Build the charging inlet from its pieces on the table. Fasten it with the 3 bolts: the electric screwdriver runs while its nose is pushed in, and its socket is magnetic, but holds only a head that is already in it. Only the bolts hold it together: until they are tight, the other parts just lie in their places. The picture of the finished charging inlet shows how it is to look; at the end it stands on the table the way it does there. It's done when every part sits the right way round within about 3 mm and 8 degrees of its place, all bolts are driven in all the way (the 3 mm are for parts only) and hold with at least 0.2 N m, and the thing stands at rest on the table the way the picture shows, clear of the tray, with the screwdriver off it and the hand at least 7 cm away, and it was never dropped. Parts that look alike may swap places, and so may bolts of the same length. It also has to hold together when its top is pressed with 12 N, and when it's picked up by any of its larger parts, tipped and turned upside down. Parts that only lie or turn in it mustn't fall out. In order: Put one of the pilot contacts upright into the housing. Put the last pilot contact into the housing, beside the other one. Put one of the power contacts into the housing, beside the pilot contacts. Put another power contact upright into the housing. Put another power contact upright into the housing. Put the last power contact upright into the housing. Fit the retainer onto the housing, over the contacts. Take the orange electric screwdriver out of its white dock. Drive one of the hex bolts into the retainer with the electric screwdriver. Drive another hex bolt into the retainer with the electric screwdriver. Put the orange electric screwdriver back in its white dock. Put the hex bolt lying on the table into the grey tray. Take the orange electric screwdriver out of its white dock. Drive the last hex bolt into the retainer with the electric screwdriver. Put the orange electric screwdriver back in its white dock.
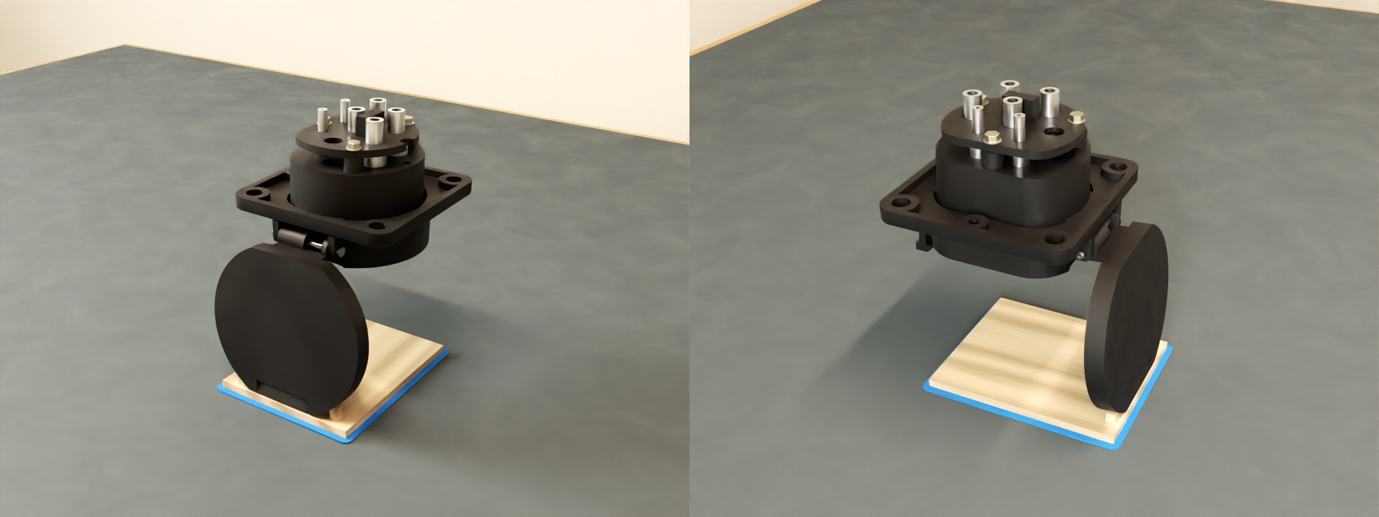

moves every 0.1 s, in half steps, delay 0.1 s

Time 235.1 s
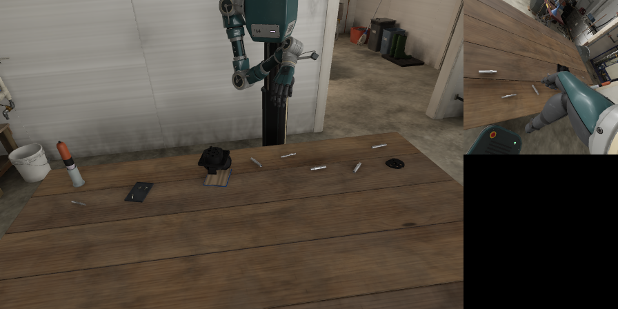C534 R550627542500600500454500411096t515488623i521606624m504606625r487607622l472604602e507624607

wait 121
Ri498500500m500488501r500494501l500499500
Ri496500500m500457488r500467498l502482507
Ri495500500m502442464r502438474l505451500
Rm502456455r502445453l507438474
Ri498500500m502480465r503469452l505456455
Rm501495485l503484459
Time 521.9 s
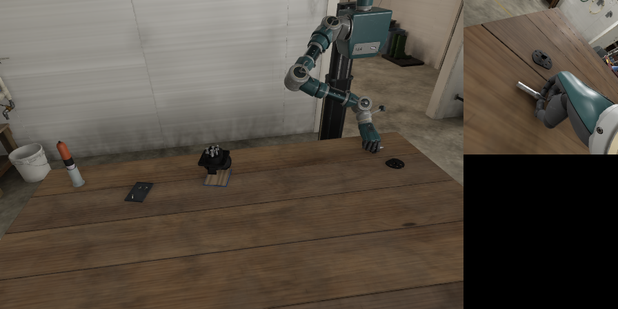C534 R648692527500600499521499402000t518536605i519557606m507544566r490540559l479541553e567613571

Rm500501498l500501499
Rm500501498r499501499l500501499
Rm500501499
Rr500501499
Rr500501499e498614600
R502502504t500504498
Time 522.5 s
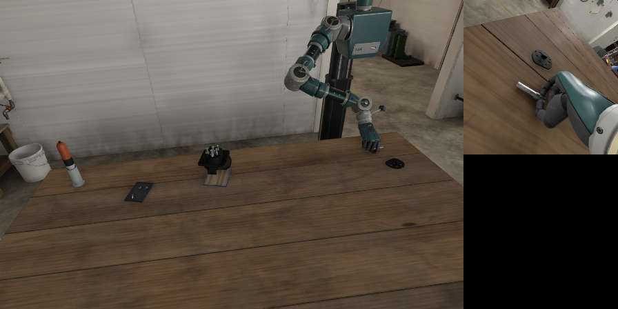C534 R648692527500600499521499402000t518536606i519556607m507545563r490542557l478542551e567618574

R490498503t501503498i500497499r500501499
R492490499t501502499m500500501r500501500
R504482496i500498499r500500501l500500501
R508476501i500498499m500500502r500500502
R510472503t500502499m500499502r500499502l500499502
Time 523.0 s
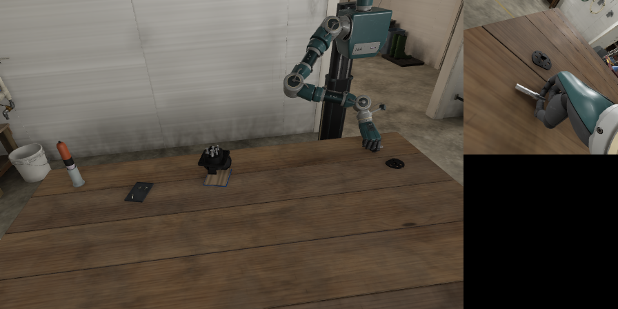C534 R648689527500600500521500402000t518535606i519556607m507545563r490543557l478542552e567627582

R510472505m500499503
R512474505r500499502
R512478505m500500502l501500501
R510484503
R506490503m500500501l501500501
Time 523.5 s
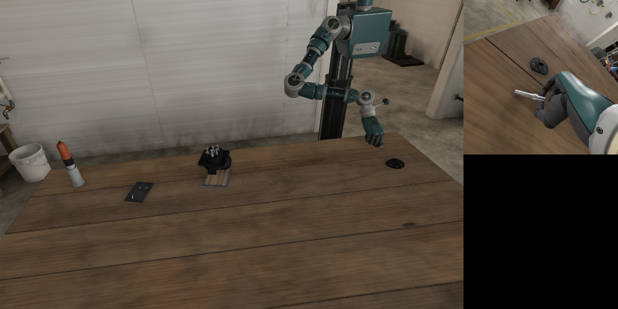C534 R651683528500600500521500402000t518535606i519557607m507544567r490541559l479541554e567626581

Rt500501500r500500501
Rm500500501
hold
hold
hold
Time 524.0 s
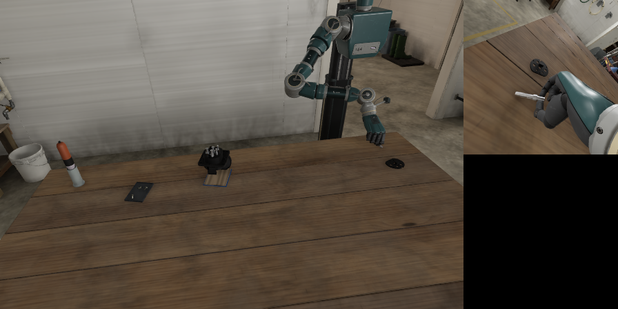C534 R651682528500600500521500402001t517534606i519556607m507544568r490541560l479541554e567626581

hold
hold
Rl500499501
hold
hold
Rt500502499
hold
hold
Rt501502499
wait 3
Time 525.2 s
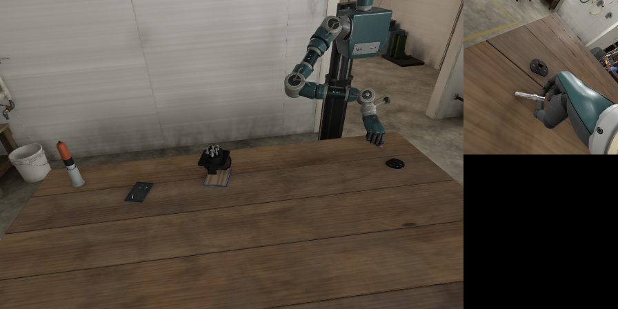C534 R651682528500600500521500402001t518535606i519556607m507544568r490541561l479540555e567626581

hold
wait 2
R502494502500500504500t501505498i501496498l500501499
R500488502499500508500t501507497i501494497m500501498r500501498l500501498
R502476502497500514500m500500497r500500497
R500462502496500522500m500500497r500501497l500501498
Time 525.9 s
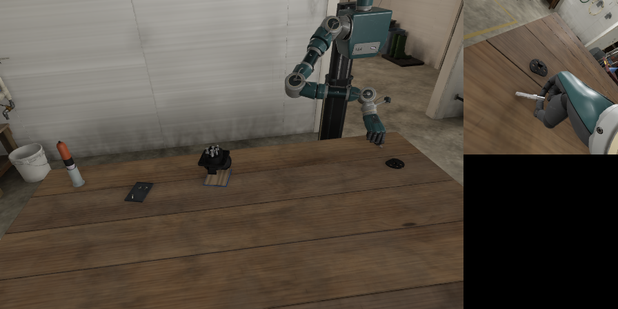C534 R650681528496600499521500402000t518536606i519556607m507544567r490542560l479541554e569626579

R498454498497496528500m500500497r499501497l500501498
R493454491499492532500m500501498
R484452482501484530500e508466465
R474450475504478524500m500501499l500500499
R463444468504472520500
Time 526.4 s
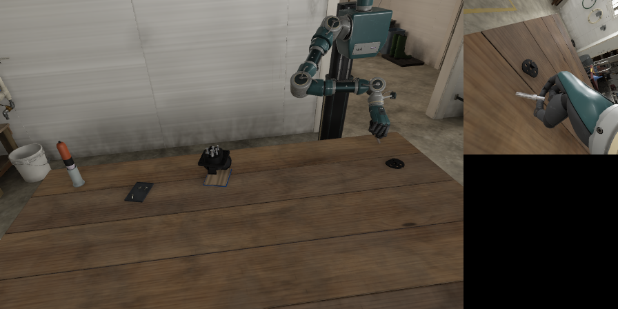C534 R647669525472596496529504404000t518536606i519556607m507545563r490543556l478542552e572619571

R459436468504468519500
R457432468504466517500
R461432468503466514500t500505498
R463434466503466514500
R463436468503464514500e468444501
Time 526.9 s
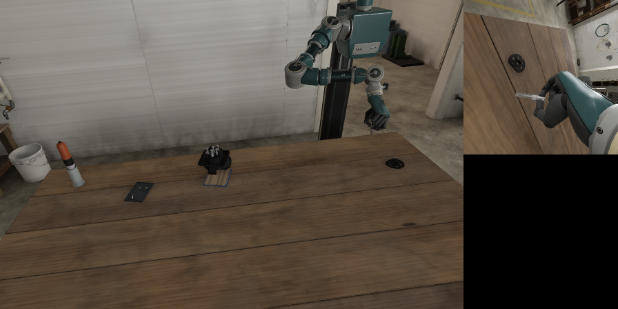C534 R635652515460591489554514417000t518536606i519556607m507545563r490543556l478542551e563605569

R465438472500464516500
R464440474498466516500
R464442476498466516500
R464444476498466516500
R464444480496466516500
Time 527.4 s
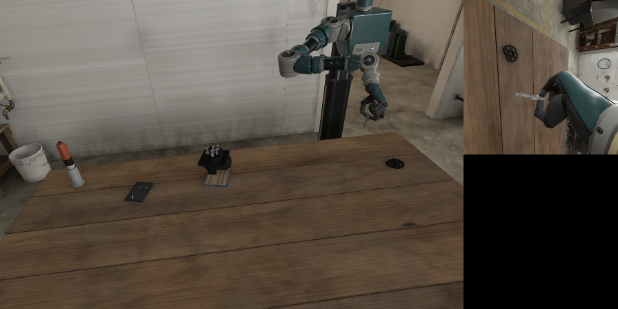C534 R625636507453584474575523438000t518536606i519556607m507545563r490543556l478542551e556593571

R461444484496466516500
R461446484494466516500
R462446482494466516500
R461448484492466515500
R461446486492464515500
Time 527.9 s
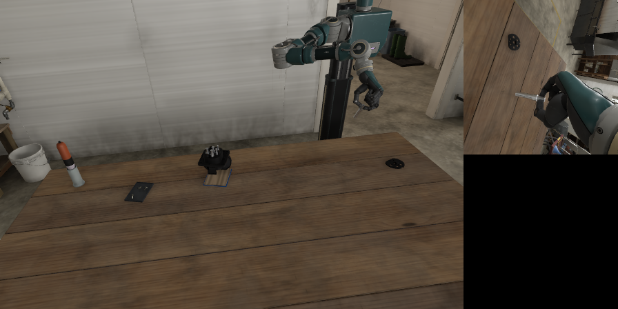C534 R614621501452576456587533463000t518536606i519556607m507545563r490543556l478542551e550586576

R459448490492464515500
R459448492491464513500
R457448492491466513500
R457448490491466513500
R457450492491464513500e479478532
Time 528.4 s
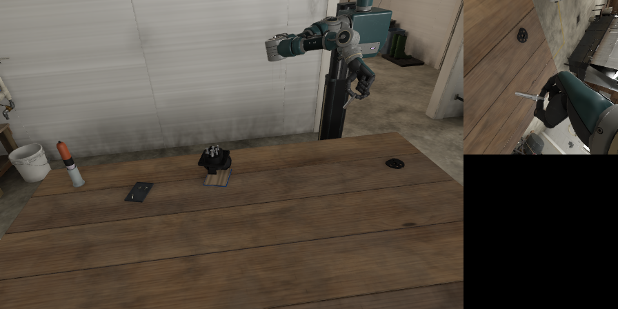C534 R603608497461566436590542489000t518536606i519556607m507545563r490543556l478542551e544581584

R456448494489464511500
R460452498489466509500
R464458498491470509500
R470468499491478507500
R482478500494484503500
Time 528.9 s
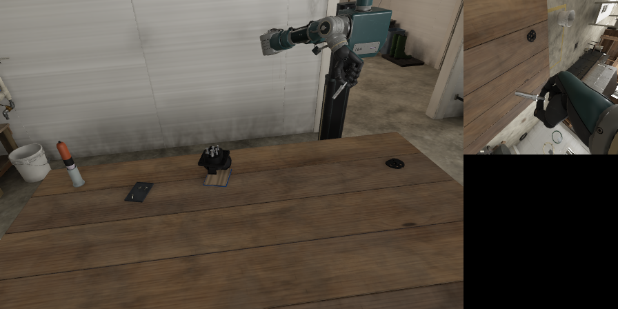C534 R593595494478557421586550511000t518536606i519556607m507545563r490543556l478542551e540577591

R490488501498492502500
hold
R502498502500500502500
hold
hold
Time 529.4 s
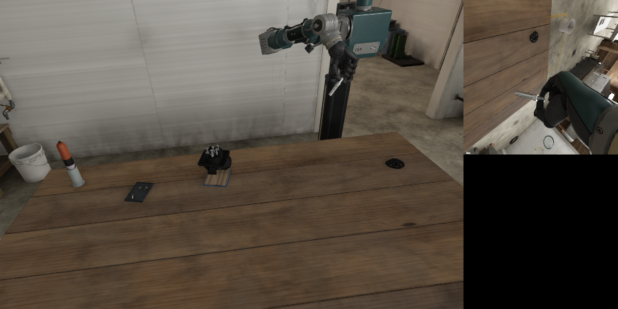C534 R591593494481555418585551515000t518536606i519556607m507545563r490543556l478542551e539577592

hold
B500498500
B499493500
B498488500
B497483500
B497478500
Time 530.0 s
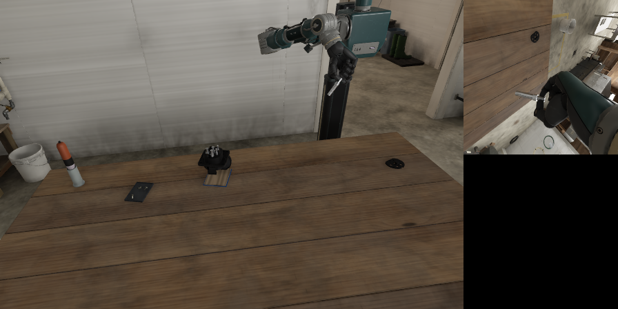C534 R588593494481555419585551515000t518536606i519556607m507545563r490543556l478542551e535577592

B496473500
B495469500
B494466500
B494463499
B494459499
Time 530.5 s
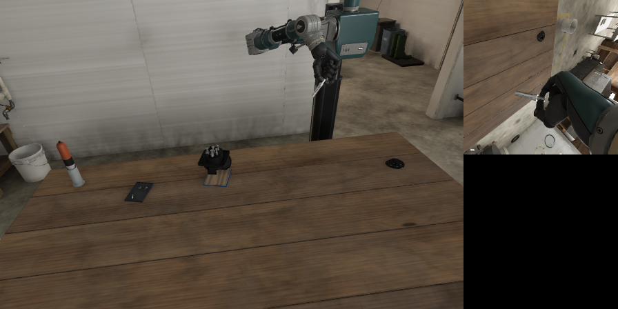C534 R571593495481555419585551515000t518536606i519556607m507545563r490543556l478542551e518577593

B494456500
B493454500
B493452500
B492450500
B492449500
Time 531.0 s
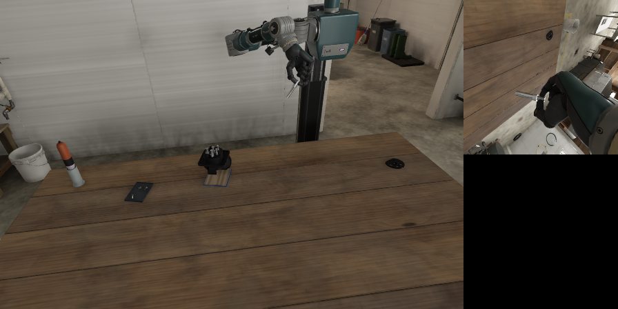C534 R547593496481555419585551515000t518536606i519556607m507545563r490543556l478542551e493577594

B492448499
B492448499
B492449500
B492450500
B493451500
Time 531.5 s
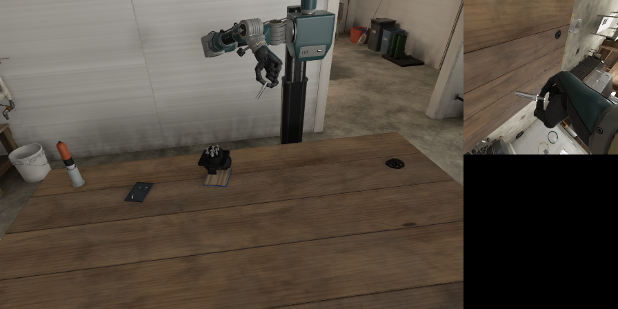C534 R519593497481555419585551515000t518536606i519556607m507545563r490543556l478542551e465577595

R504498502 B493452500
B493455500
B493457499
B494461499
B495464500
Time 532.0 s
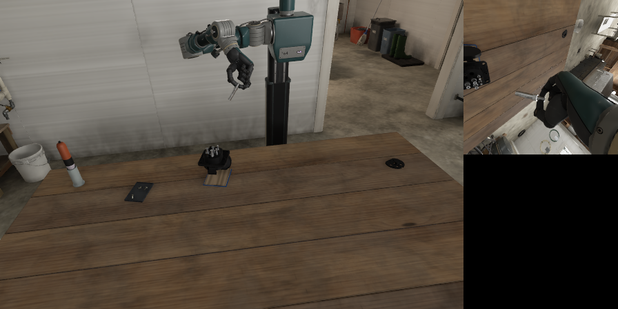C534 R494593498481555419585551514000t518536606i519556607m507545563r490543556l478542551e441577596

B495468500
B495472500
B496476500
B497481500
B498485500
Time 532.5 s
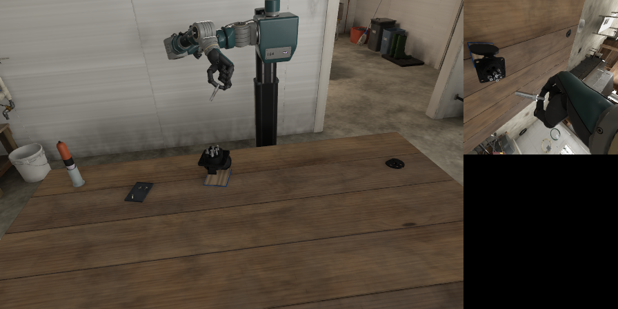C534 R479593499481555419585551514000t518536606i519556607m507545563r490543556l478542551e427577596

B499490500
hold
hold
hold
hold
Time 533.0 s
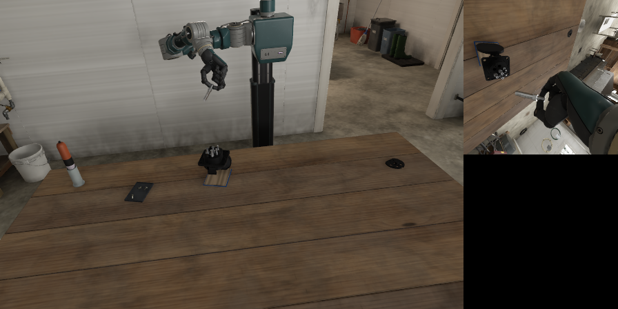C534 R475593498481555419585551514000t518536606i519556607m507545563r490543556l478542551e425577596

hold
hold
hold
hold
hold
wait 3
